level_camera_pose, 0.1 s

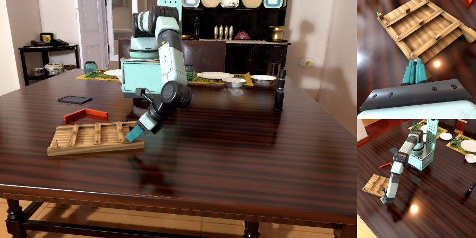R -151 384 924, -66 71 24, 29 -5 96, 6. Camera 429, 0 33 94, 100 -1 0
R462596481434571524529495596006

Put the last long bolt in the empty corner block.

R462596481434571524529495596021
